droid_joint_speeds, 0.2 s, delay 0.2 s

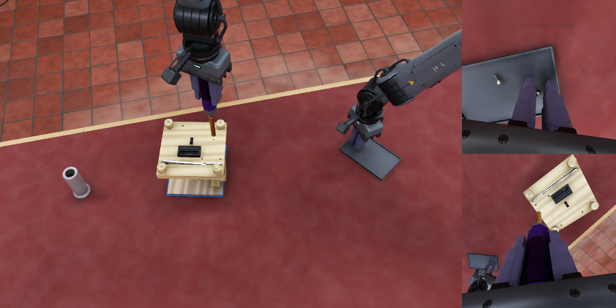R joints 100 -1 -109 102 -70 5 12, 366 59 371, 0 0 -100, 0 -100 0, 29. L joints 27 64 -117 101 -3 -34 -118, 81 364 18, 0 -1 -100, -66 -75 1, 14. Torso joints 621. Base. Camera 874 406 1078, -47 -28 -84, -46 89 -4

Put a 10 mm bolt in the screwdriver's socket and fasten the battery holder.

[0.00, 0.00, 0.00, 0.00, 0.00, 0.00, 0.00, 0.80, 0.03, 0.23, -0.03, 0.24, 0.04, -0.04, -0.11, 0.85, 0.000, 0.000, 0.000, 0.00]
